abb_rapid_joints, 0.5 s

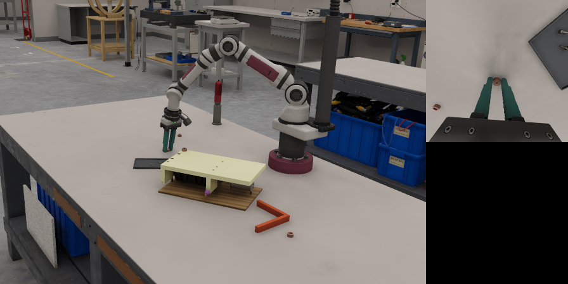R joints 47 53 87 -20 37 31, 325 -377 14, 3 -17 -98, 98 18 0, 20. Camera 1306 1280 699, -56 -77 -32, -81 58 4
MoveAbsJ [46.7,52.9,86.7,-19.8,37.2,31.5], vmax, fine, tool0;
g_MoveTo 19.5;

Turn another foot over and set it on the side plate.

MoveAbsJ [46.6,51.0,86.3,-18.4,40.9,28.6], vmax, fine, tool0;
g_MoveTo 0.0;
